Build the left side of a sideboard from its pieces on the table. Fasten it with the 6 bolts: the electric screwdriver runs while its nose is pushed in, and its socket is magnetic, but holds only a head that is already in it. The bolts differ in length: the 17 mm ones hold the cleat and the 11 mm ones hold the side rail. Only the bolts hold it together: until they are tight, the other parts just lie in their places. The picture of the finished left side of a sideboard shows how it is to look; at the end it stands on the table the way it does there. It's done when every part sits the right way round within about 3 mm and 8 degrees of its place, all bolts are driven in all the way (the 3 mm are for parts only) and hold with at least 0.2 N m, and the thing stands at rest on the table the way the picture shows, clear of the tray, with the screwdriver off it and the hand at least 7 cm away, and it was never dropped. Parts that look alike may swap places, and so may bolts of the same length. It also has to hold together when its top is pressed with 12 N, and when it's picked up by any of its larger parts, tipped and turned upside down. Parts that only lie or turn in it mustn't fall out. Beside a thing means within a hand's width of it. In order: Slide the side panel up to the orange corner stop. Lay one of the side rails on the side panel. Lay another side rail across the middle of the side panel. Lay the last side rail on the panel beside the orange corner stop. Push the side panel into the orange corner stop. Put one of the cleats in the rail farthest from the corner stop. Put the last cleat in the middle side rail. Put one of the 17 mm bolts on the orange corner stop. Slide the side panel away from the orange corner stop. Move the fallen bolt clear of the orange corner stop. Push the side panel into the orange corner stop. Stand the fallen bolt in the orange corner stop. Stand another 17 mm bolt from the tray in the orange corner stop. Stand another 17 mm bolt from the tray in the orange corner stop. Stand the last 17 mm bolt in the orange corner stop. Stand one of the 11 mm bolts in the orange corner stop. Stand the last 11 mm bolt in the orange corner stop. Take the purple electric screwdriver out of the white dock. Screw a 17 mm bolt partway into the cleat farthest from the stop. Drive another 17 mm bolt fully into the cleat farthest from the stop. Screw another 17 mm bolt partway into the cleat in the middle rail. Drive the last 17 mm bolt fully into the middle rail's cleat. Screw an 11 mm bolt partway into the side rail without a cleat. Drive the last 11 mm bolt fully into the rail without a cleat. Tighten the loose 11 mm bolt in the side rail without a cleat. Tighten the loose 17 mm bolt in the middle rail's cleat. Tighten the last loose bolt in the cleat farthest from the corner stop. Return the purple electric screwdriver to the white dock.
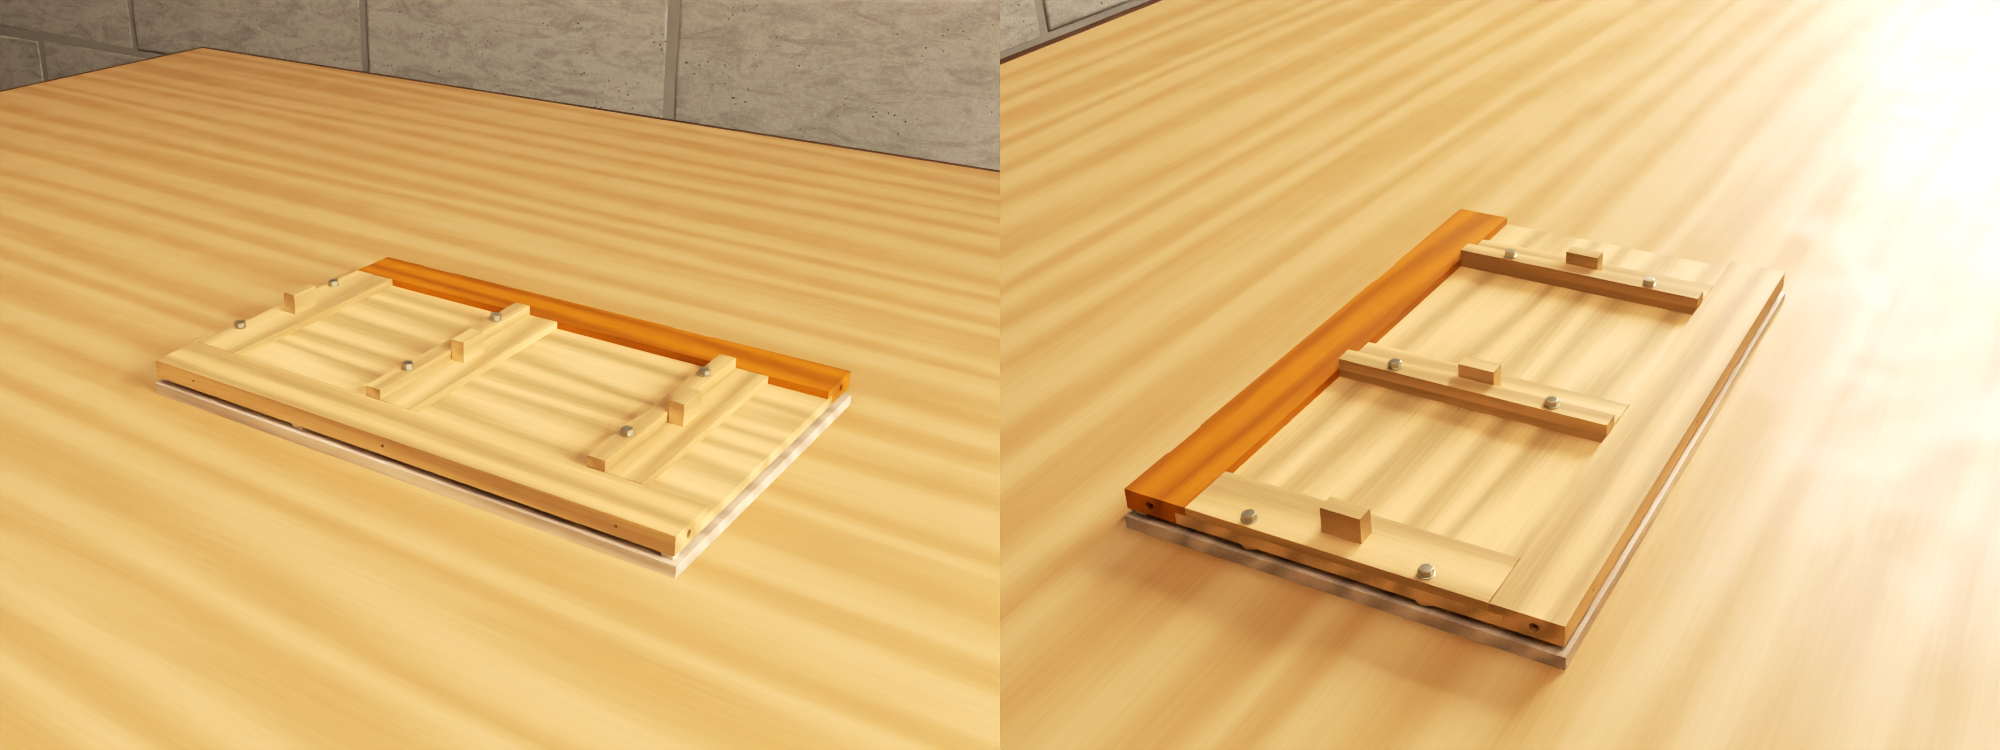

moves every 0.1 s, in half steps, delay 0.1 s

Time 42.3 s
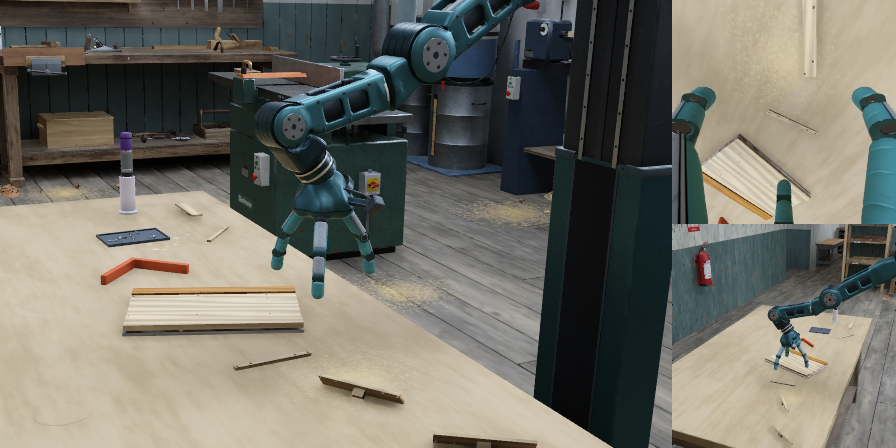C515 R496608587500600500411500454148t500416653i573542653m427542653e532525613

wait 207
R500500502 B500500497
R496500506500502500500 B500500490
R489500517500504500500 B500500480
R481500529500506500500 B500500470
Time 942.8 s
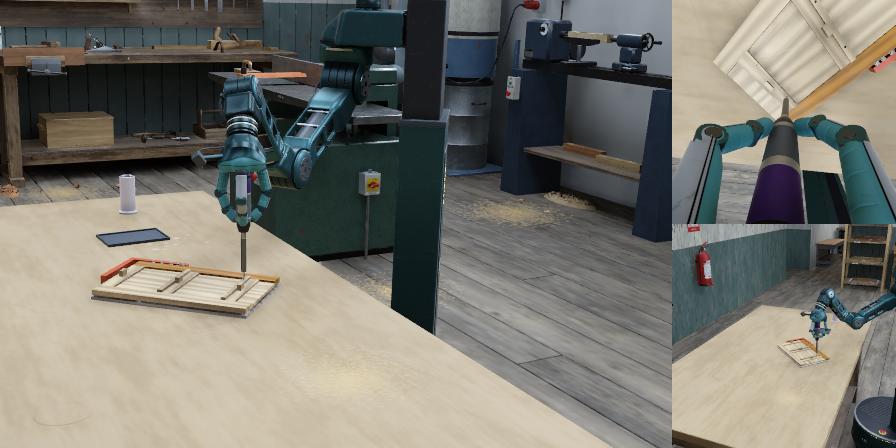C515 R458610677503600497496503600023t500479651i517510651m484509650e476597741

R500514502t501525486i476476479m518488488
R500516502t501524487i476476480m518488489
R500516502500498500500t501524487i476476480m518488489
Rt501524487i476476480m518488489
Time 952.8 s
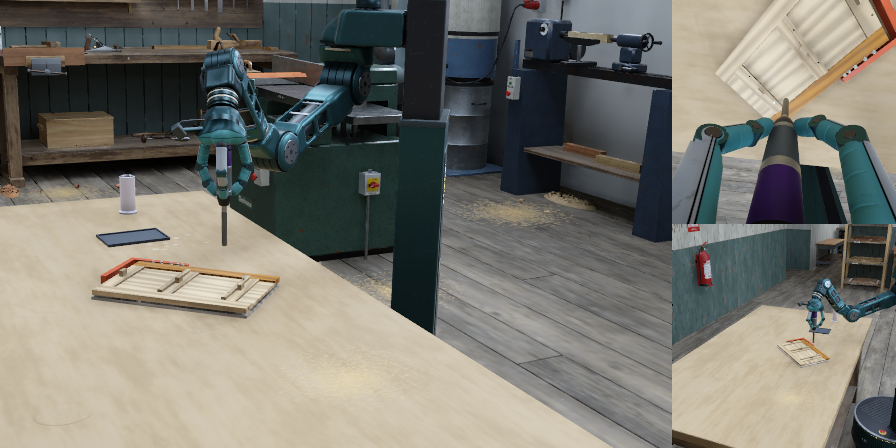C515 R446598681503600497496503600023t500479651i517510651m484509651e468588739

R422516548t502524487i476475479m516488490
R422516550t502525486i476475479m516488490
R424516552t502525486i476475479m516488490
R427514554t502524487i476475479m516488490
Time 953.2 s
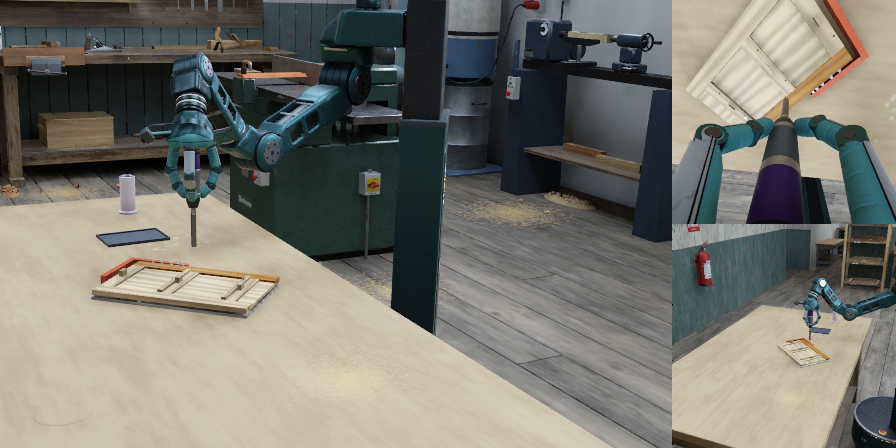C515 R430602691503600497496503600023t500479651i517510651m484509651e459589747

R431514557t502524487i476475479m516488490
R435512557t502524487i476475479m516488490
R442512551t502525486i476475479m516488490
R456510540498500500500t502525486i476475479m516488490
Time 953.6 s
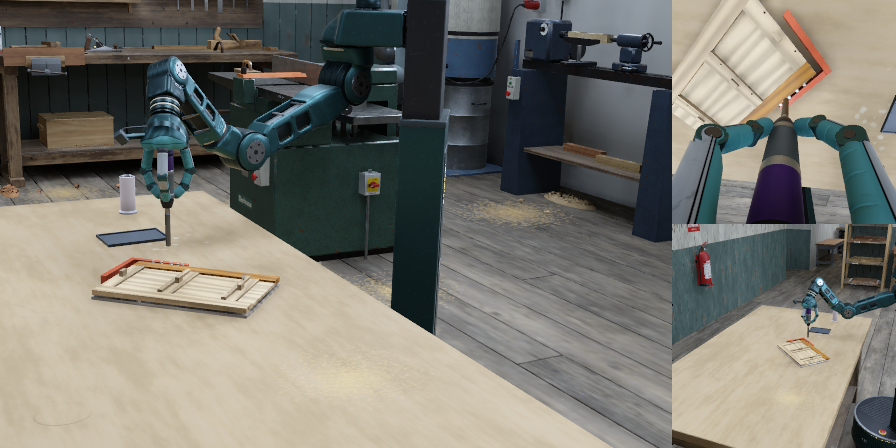C515 R416605702503600497496503600023t500479651i517510651m484509651e451591755

R471508527t502524486i476475479m516488489
R485502517t502524487i476475479m516488490
Rt502524487i476475479m516488490
Rt502524486i476475479m516488490
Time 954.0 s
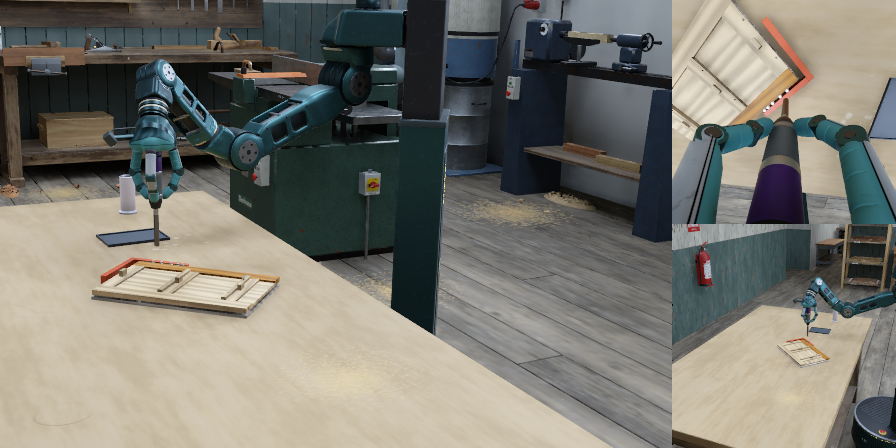C515 R410607708503600496496504600023t500479651i517510651m484509650e447592759

Rt502524486i476475479m516488490
Rt502524486i476475479m516488490
Rt502524486i476475479m516488490
Rt502524487i476475479m516488490
Rt502524487i476475479m516488490
Rt502524486i476475479m516488490
Rt502524486i476475479m516488490
Rt502524486i476475479m516488490
Rt502524487i476475479m516488490
Rt502524487i476475479m516488490
Rt502524487i476475479m516488490
Rt502524486i476475479m516488490
Rt502524486i476475479m516488490
Rt502524486i476475479m516488490
Rt502524487i476475479m516488490
Rt502524487i476475479m516488490
Rt502524487i476475479m516488490
Rt502524486i476475479m516488490
Rt502524486i476475479m516488490
Rt502524487i476475479m516488490
Rt502524487i476475479m516488490
Rt502524487i476475479m516488490
Rt502524486i476475479m516488490
Rt502524486i476475479m516488490
Rt502524487i476475479m516488490
Rt502524487i476475479m516488490
Rt502524487i476475479m516488490
Rt502524487i476475479m516488490
Rt502524487i476475479m516488490
Rt502524486i476475479m516488490
Rt502524486i476475479m516488490
Rt502524487i476475479m516488490
Rt502524487i476475479m516488490
Rt502524487i476475479m516488490
Rt502524487i476475479m516488490
R498502500t502524487i476475479m516488490
R496510498t502524487i476475479m516488490
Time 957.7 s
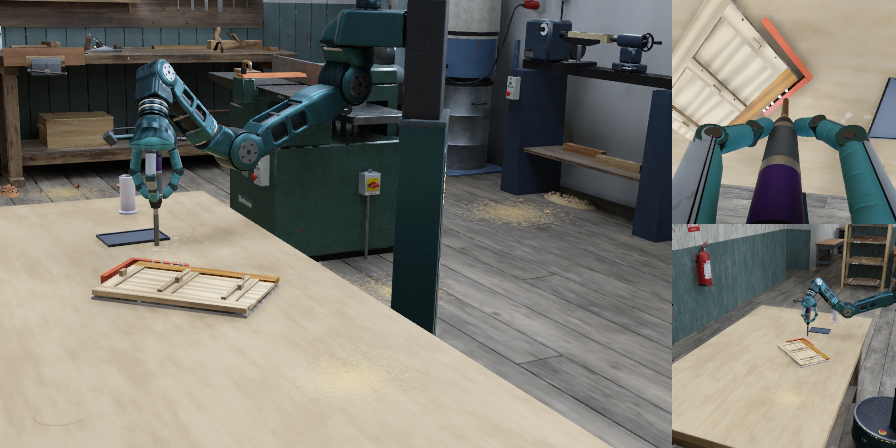C515 R410607707503600496496504600023t500479651i517510651m484509650e447591760

R494522494t502524487i476475479m516488490
R492528492t502524487i476475479m516488490
R492530494t502524487i476475479m516488490
R496526498t502524487i476475479m516488490
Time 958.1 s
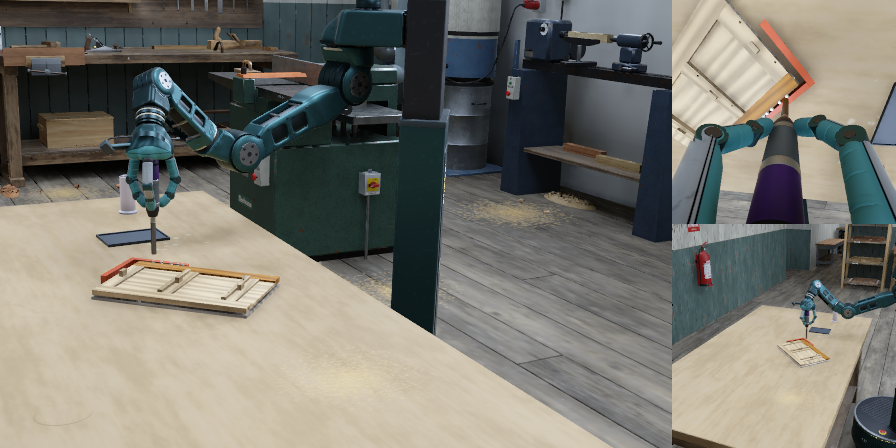C515 R408612706503600497496504600023t500479651i517510651m484509650e447593760

R500522500t502524487i476475479m516488490
R502518502t502524487i476475479m516488490
R502518502t502524487i476475480m516488490
R502520500t502524487i476475480m516488490
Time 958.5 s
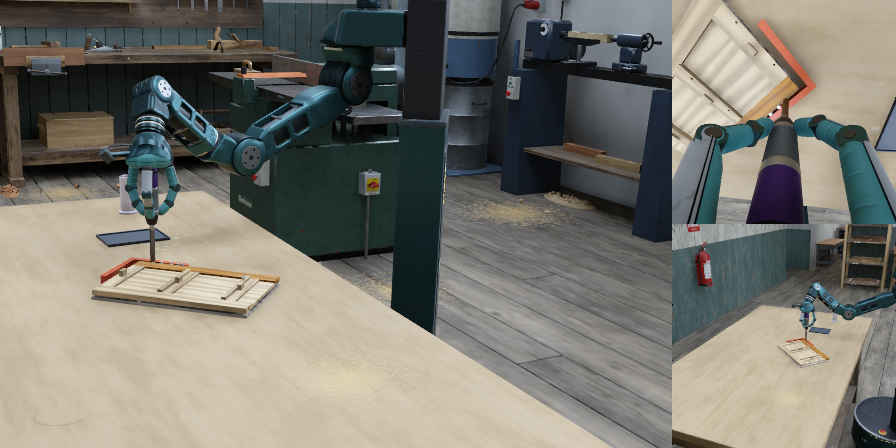C515 R408615706502600496496504600023t500479651i517510651m484509650e448595761

R500518500t502524487i476475480m516488490
Rt502524487i477475480m516488490
Rt502523487i477475481m516488490
R500510500t502523487i477475480m516488490
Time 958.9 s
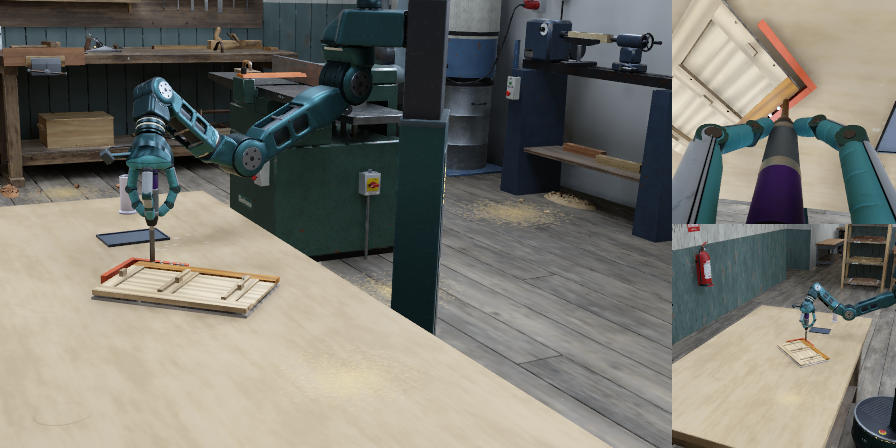C515 R408616706502600496496504600023t500479651i517510651m484509650e448596761

R500502500t502524487i476475480m516488490
R498488498t502524487i476475479m516488490
R498474498t502524487i476475479m516488490
R502458500t502524486i476475479m516488489
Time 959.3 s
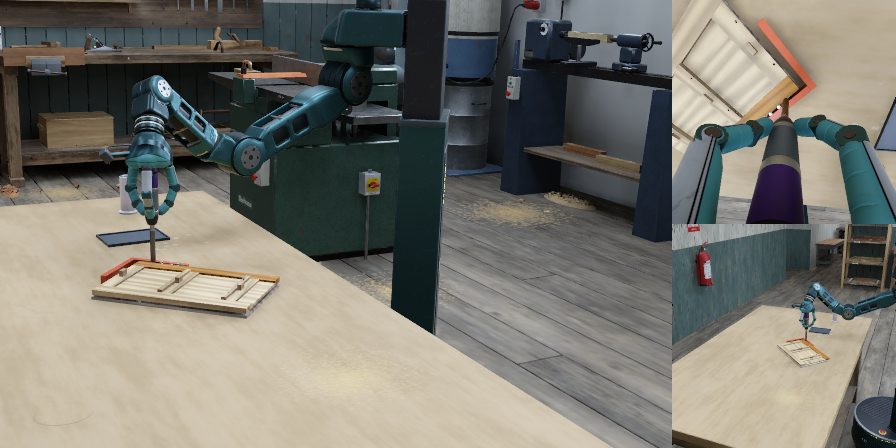C515 R408615706503600497496503600023t500479651i517510651m484510650e448595760

R506452504t502525486i476475479m516488489
R508460506t502524487i476475480m516488490
R508472506t502524487i476475480m516488490
Rt502524487i476475479m516488490
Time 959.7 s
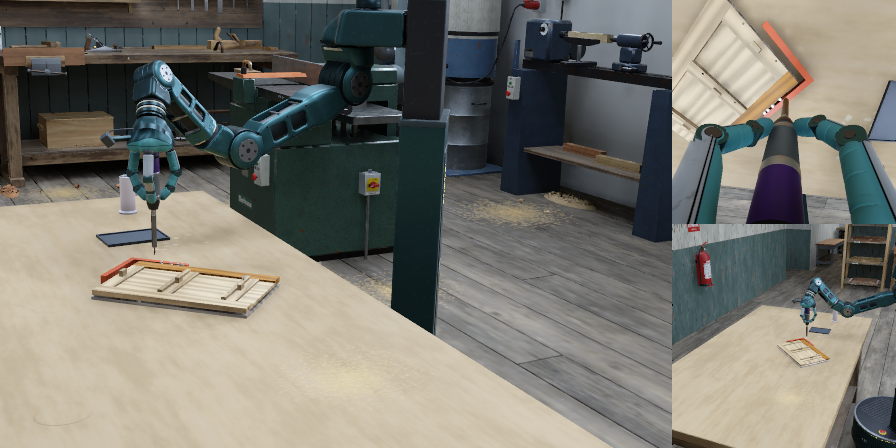C515 R409606707503600496496504600023t500479651i517510651m484510650e446591759

Rt502524487i476475479m516488490
Rt502524487i476475479m516488490
Rt502524487i476475480m516488490
Rt502524487i476475480m516488490
Rt502524487i476475479m516488490
Rt502524487i476475479m516488490
Rt502524487i476475479m516488490
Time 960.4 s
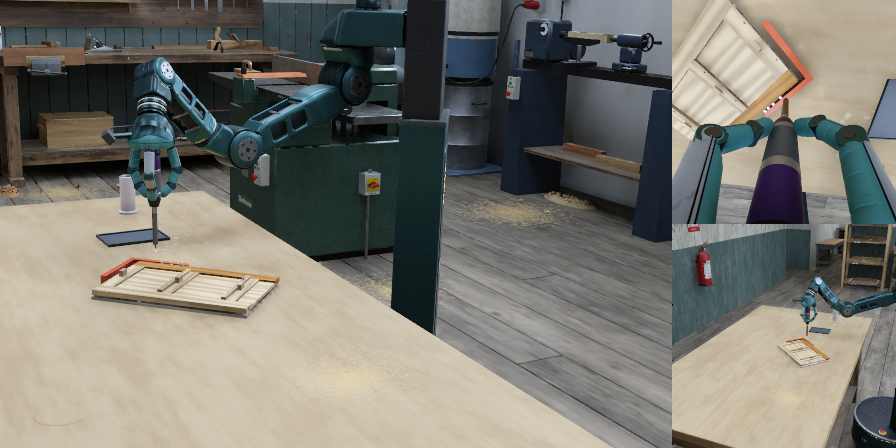C515 R409606707503600496496504600023t500479651i517510651m484510650e446590759

Rt502524487i476475480m516488490
Rt502524487i476475480m516488490
Rt502524487i476475479m516488490
Rt502524487i476475479m516488490
Rt502524487i476475479m516488490
Rt502524487i476475480m516488490
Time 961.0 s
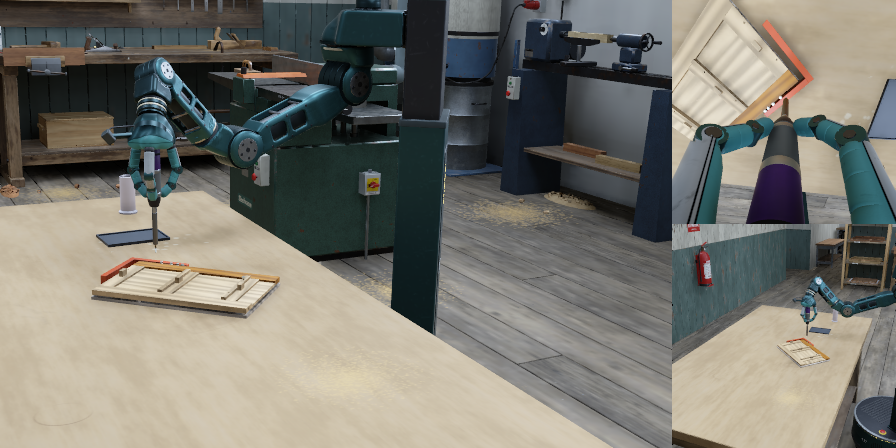C515 R409606707503600496496504600023t500479651i517510651m484510650e446590759

Rt502524487i476475480m516488490
Rt502524487i476475479m516488490
Rt502524487i476475479m516488490
R502496498t502524487i476475480m516488490
R507494490t502524487i476475480m516488490
R517492475500502500500t502524487i476475480m516488490
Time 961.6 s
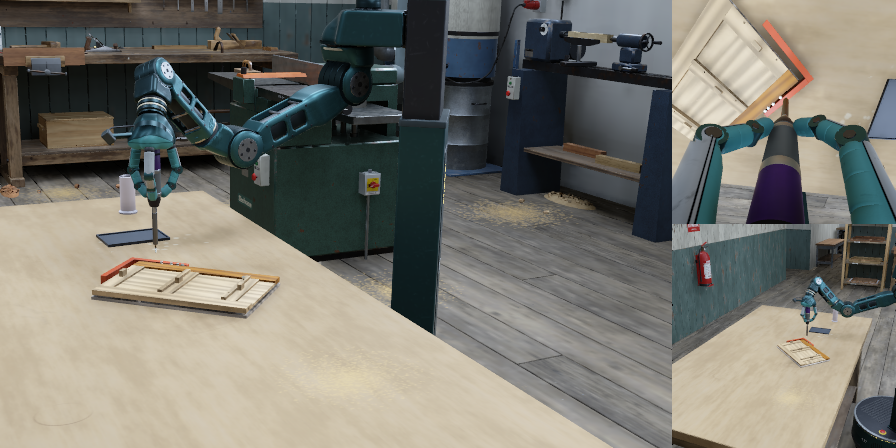C515 R409606707503600496496504600023t500479651i517510651m484510650e446590759

R530490456t502524487i476475479m516488490
R541490440t502524487i476475479m516488490
R552494425t502524487i476475479m516488490
R562496421500502498500t502524487i476475480m516488490
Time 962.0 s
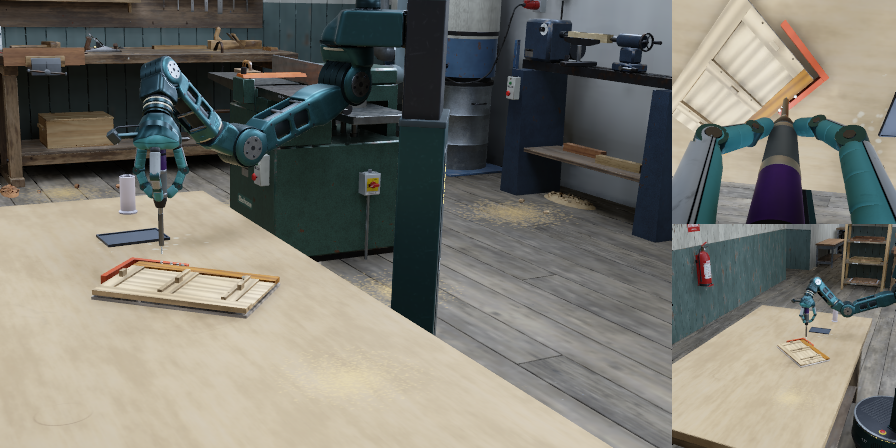C515 R415604698503600497497504600023t500479651i517510651m484510650e450588754

R568496419t502524487i476475480m516488490
R570496420t502524487i476475479m516488490
R572498424t502524487i476475479m516488490
R576496426t502524487i476475479m516488490
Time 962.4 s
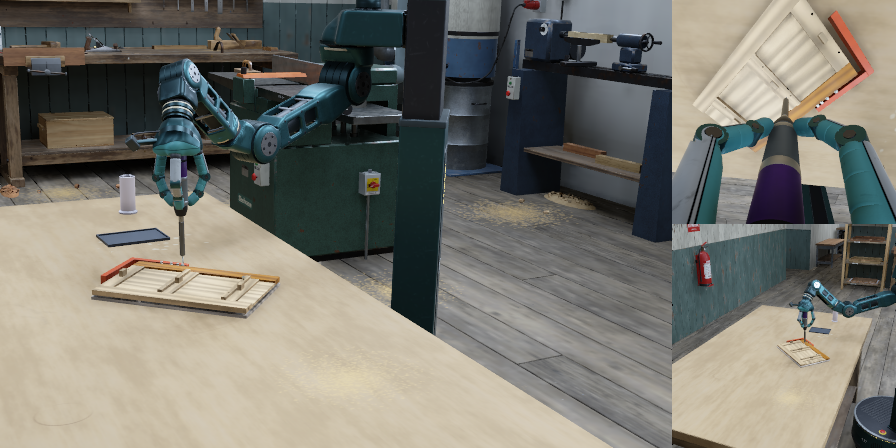C515 R429604681504600497498503600023t500479651i517510651m484510650e459584744

R581498430498498502500t502524487i476475480m516488490
R579500436t502524487i476475480m516488490
R571506446t502524487i476475479m516488490
R560510459498500502500t502524487i476475479m516487490
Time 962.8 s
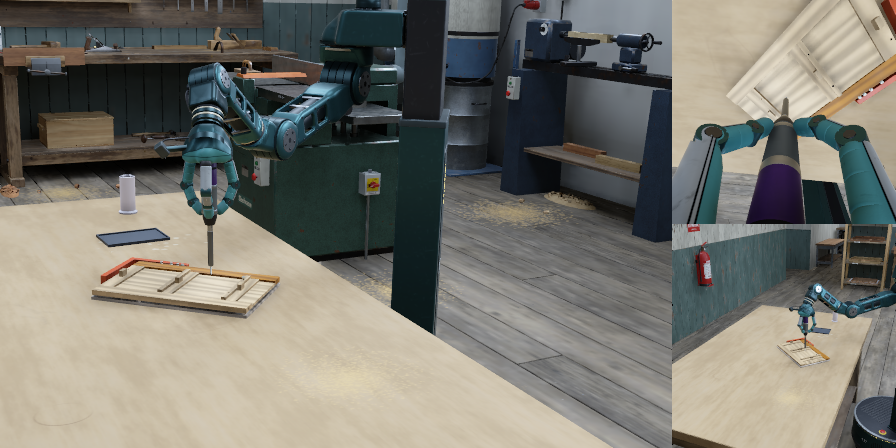C515 R445604667503600497497503600023t500479651i517510651m484510650e469580736

R541510472t502524487i476475479m516487490
R523508485t502524487i476475480m516487490
R510504494t502524487i476475480m516487490
Rt502524486i476475479m516487489
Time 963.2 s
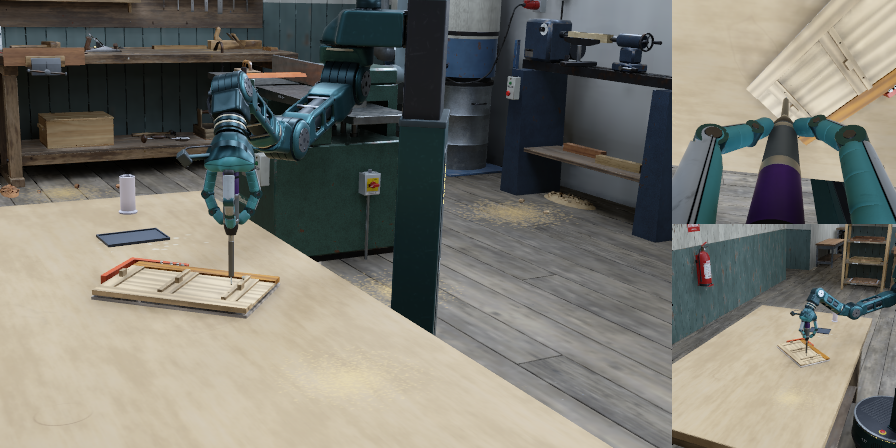C515 R454607660502600496497504600023t500479651i517510651m484510650e475580733

Rt502524486i476475479m516487489
Rt502524487i476475480m516487490
Rt502524487i476475480m516487490
Rt502524487i476475480m516487490
Rt502524487i476475479m516487490
Rt502524486i476475479m516487489
Rt502524486i476475479m516487489
Rt502524487i476475480m516487490
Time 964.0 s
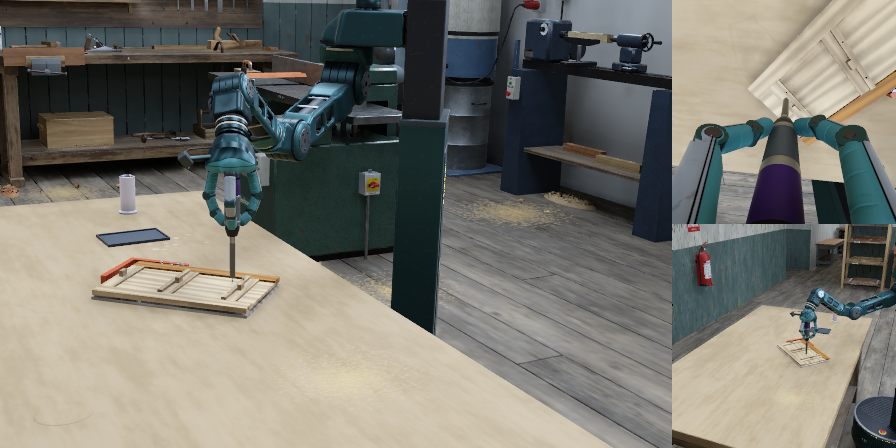C515 R455607660502600496497504600023t500479651i517510651m484510650e475580733

Rt502524487i476475480m516487490
Rt502524487i476475480m516487490
Rt502524486i476475479m516487489
Rt502524486i476475479m516487489
Rt502524487i476475480m516487490
Rt502524487i476475480m516487490
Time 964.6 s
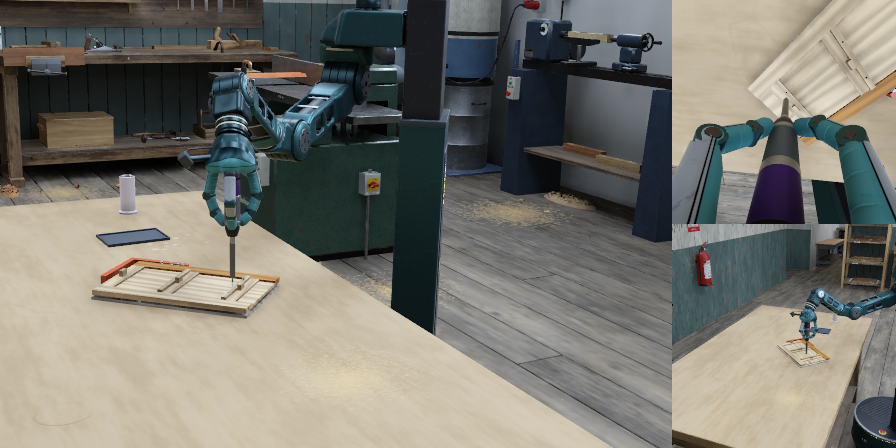C515 R455607660502600496497504600023t500479651i517510651m484510650e475580733

Rt502524487i476475480m516487490
Rt502524486i476475479m516487489
Rt502524486i476475479m516487489
Rt502524487i476475480m516487490
Rt502524487i476475480m516487490
Rt502524487i476475480m516487490
Rt502524486i476475479m516487489
Rt502524486i476475479m516487489
Rt502524487i476475480m516487490
Rt502524487i476475480m516487490
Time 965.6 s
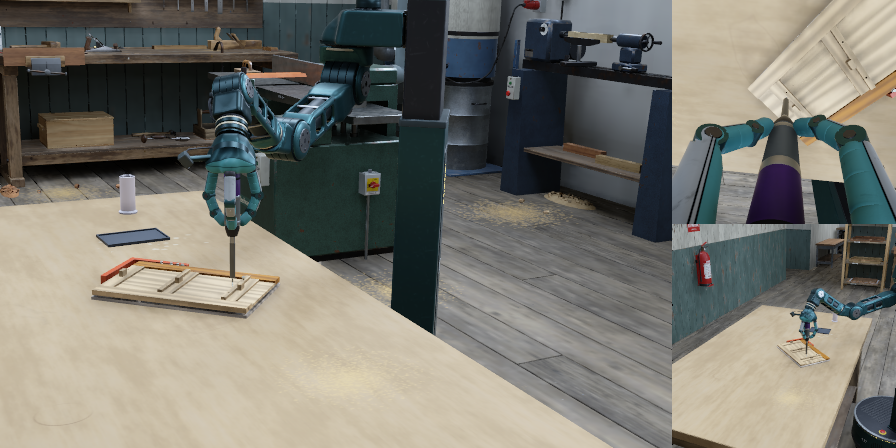C515 R455607660502600496497504600023t500479651i517510651m484510650e475580733

Rt502524487i476475480m516487490
Rt502524486i476475479m516487489
Rt502524486i476475479m516487489
Rt502524487i476475480m516487490
Rt502524487i476475480m516487490
Rt502524487i476475480m516487490
Rt502524486i476475479m516487489
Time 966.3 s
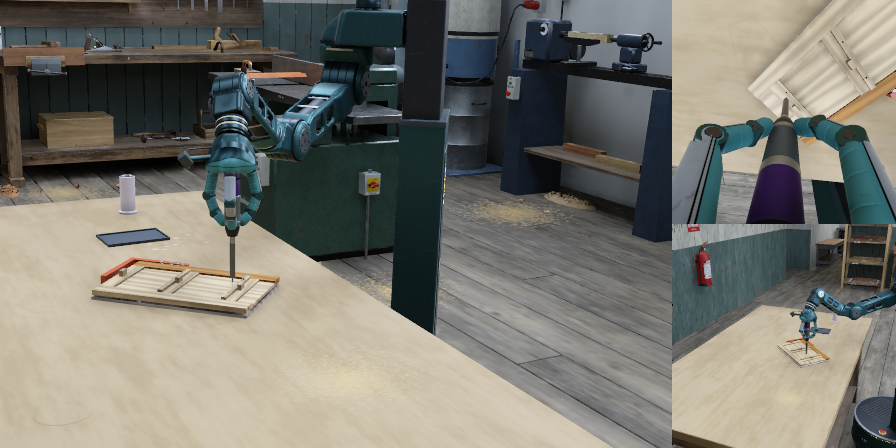C515 R455607660502600496497504600023t500479651i517510651m484510650e475580733

Rt502524486i476475479m516487489
Rt502524487i476475480m516487490
Rt502524487i476475480m516487490
Rt502524487i476475480m516487490
Rt502524486i476475479m516487489
R500500500t502524486i476475479m516487489
R496502498500498500500t502524487i476475480m516487490
R492506496t502524487i476475480m516487490
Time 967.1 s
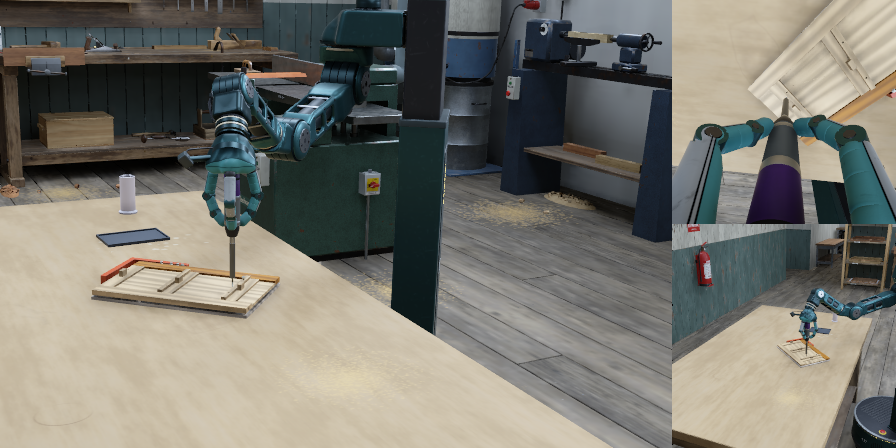C515 R455607659502600496497504600023t500479651i517510651m484510650e475580733

R490508496t502524487i476475480m516487490
R494510496t502524486i476475479m516487489
R498508498t502524486i476475479m516487489
R500508500t502524487i476475480m516487490
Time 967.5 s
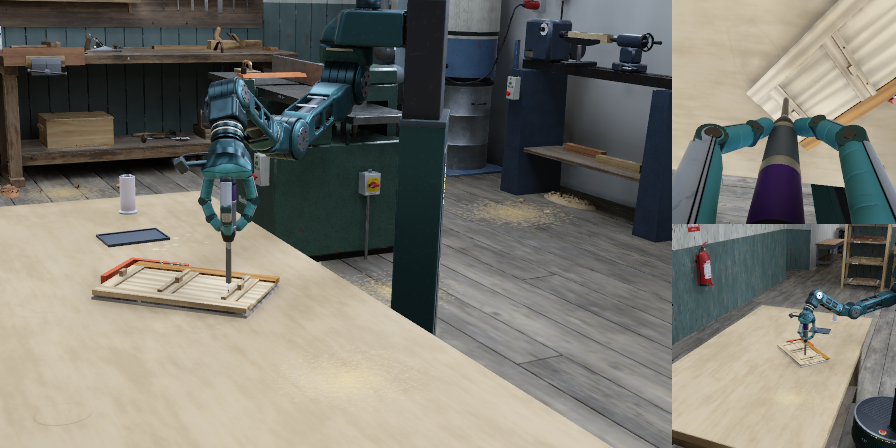C515 R453610658502600496496504600023t500479651i517510651m484510650e475580734

R502510502t502524487i476475480m516487490
R502510502t502524487i476475480m516487490
R502508502t502524486i476475479m516487489
R500502502t502524487i476475479m516487489
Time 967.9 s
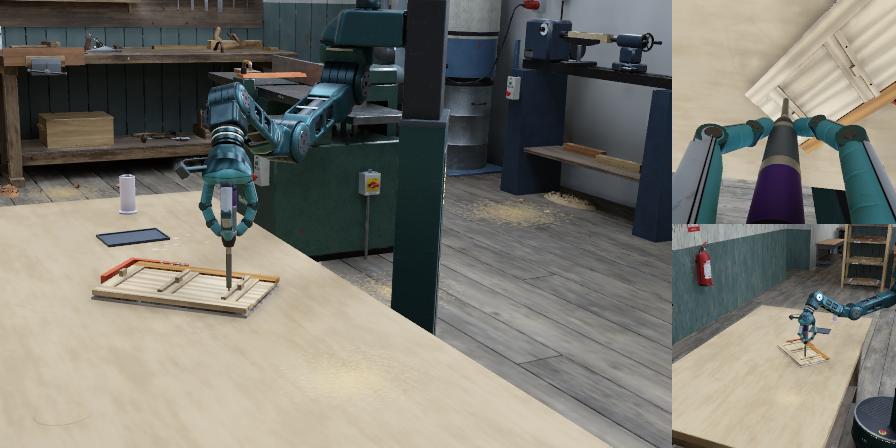C515 R453612659502600496496504600023t500479651i517510651m484510650e475581734

Rt502524487i476475480m516487490
R500500502t502524487i476475479m516487489
Rt502524487i476475479m516487489
Rt502524487i476475479m516487489
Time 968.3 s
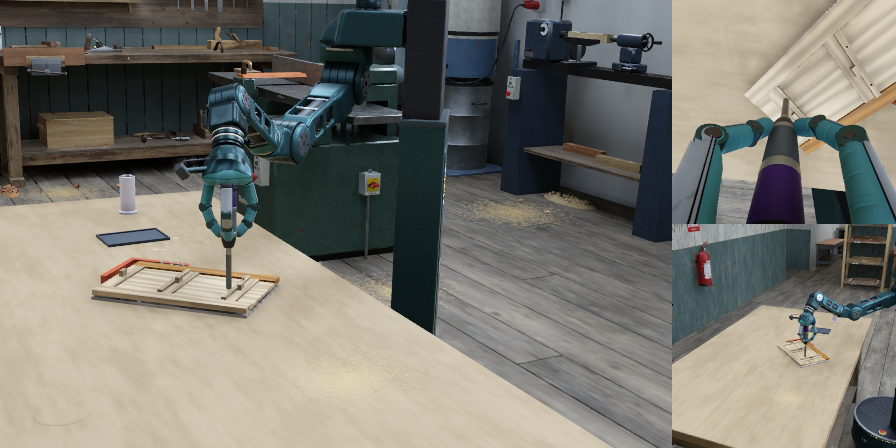C515 R453612659502600496496504600023t500479651i517510651m484509650e475582734

Rt502524487i476475479m516487489
Rt502524487i476475479m516487489
Rt502524487i476475479m516487489
Rt502524487i476475479m516487489
Rt502524487i476475479m516487489
Rt502524487i476475479m516487489
Rt502524487i476475479m516487489
Rt502524487i476475479m516487489
Rt502524487i476475479m516487489
Rt502524487i476475479m516487489
R500500500t502524487i476475479m516487489
R500504500t502524487i476475479m516487489
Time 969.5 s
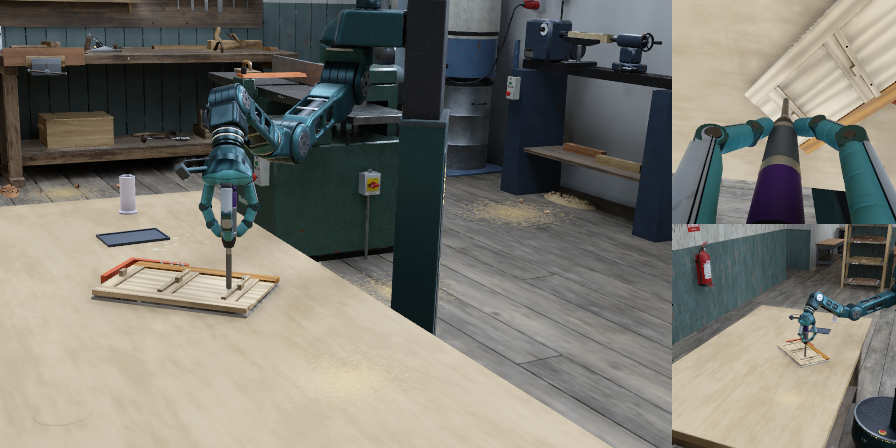C515 R453612659502600496496504600023t500479651i517510651m484509650e475582734

R500506500t502524487i476475480m516487490
R502508502t502524487i477476480m516487489
R500510502t502524487i477475480m516487489
R500510500t502523488i476475480m515487490
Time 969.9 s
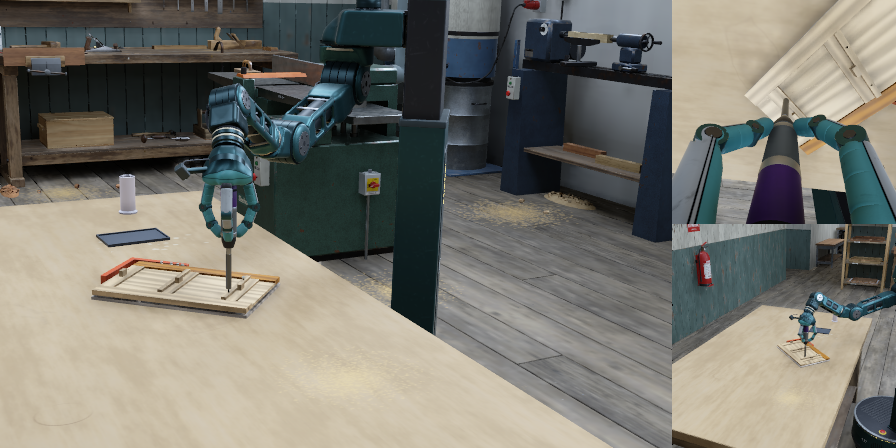C515 R453612659502600495496505600023t500479651i517510651m484509650e475582734

R500510500t502523488i476475480m515487490
Rt502524487i476475480m516487490
R500512500t502524487i477475480m516487490
Rt502524487i477476480m515487490
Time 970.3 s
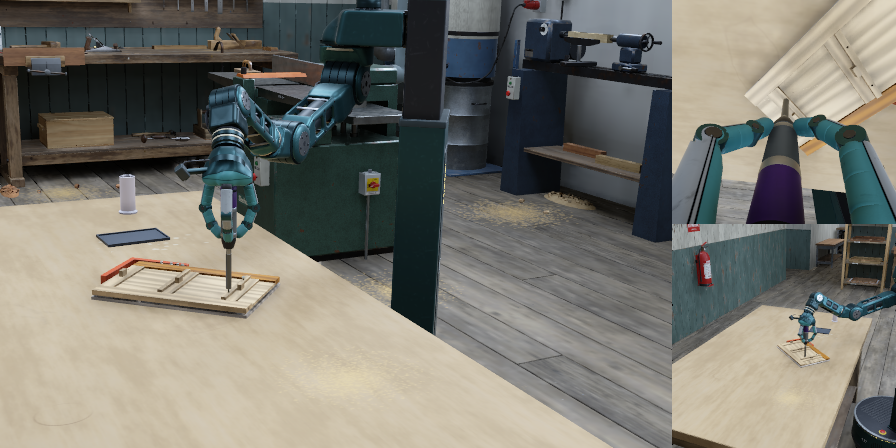C515 R453613659502600495496505600023t500479651i517510651m484509650e475582734

R500512502t502524487i477476480m516487490
Rt502524487i477475480m516487490
R500512500t502523487i477476480m516487489
R500514500t502523487i477476480m515487489
